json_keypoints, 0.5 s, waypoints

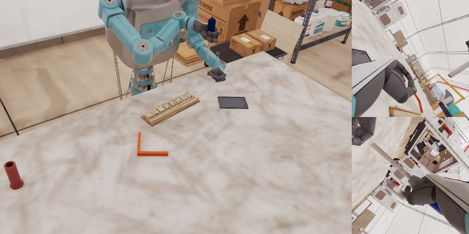R 498 93 346, 97 -25 -2, 25 97 1, 0, tips 37 63 103, 20 34 73, 6 33 72. L 484 110 126, 9 -97 24, -100 -9 -2, 0, tips 18 -40 106, 19 -53 107, 6 -44 69. Base. Camera 1548 -922 1060, -61 47 -64, 57 82 6
{"right": {"points": [382.3, 123.0, 348.4, 496.0, 83.5, 346.2, 501.0, 102.8, 346.5], "thumb": [36.8, 63.0, 102.8], "index": [19.7, 34.3, 72.7], "middle": [5.6, 33.0, 71.8]}, "left": {"points": [473.4, 226.0, 96.8, 473.9, 109.1, 125.7, 493.8, 111.0, 126.0], "thumb": [17.9, -40.3, 106.2], "index": [19.0, -53.1, 107.5], "middle": [6.4, -43.6, 69.4]}, "base": [0.0, 0.0, 0.000]}

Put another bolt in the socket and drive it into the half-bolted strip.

{"right": {"points": [381.8, 87.7, 361.0, 495.5, 48.1, 358.2, 500.5, 67.4, 358.4], "thumb": [34.5, 65.6, 102.0], "index": [22.4, 47.1, 56.5], "middle": [5.3, 43.9, 56.9]}, "left": {"points": [473.4, 226.0, 97.0, 473.8, 109.1, 125.8, 493.7, 110.9, 126.1], "thumb": [16.9, -41.3, 106.2], "index": [19.0, -51.8, 106.7], "middle": [6.3, -43.8, 69.1]}}
